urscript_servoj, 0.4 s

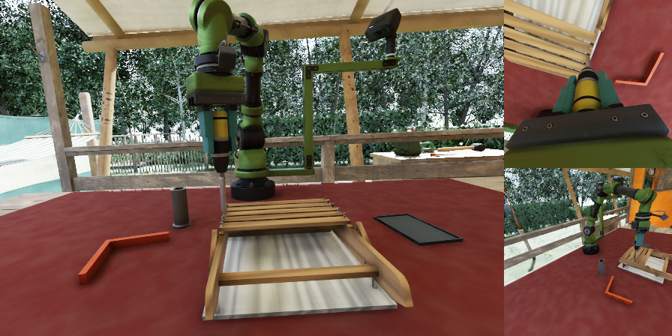R joints -19 21 -32 88 -14 88 106, 428 -39 218, -1 0 -100, 55 -83 0, 34. Camera 864 39 243, -99 -4 -16, -4 100 -5
servoj([-0.3400, 0.3747, -0.5632, 1.5377, -0.2513, 1.5410, 1.8542])
rq_move(164)

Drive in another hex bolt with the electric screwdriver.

servoj([-0.3425, 0.3722, -0.5636, 1.5549, -0.2426, 1.5175, 1.8623])
rq_move(190)
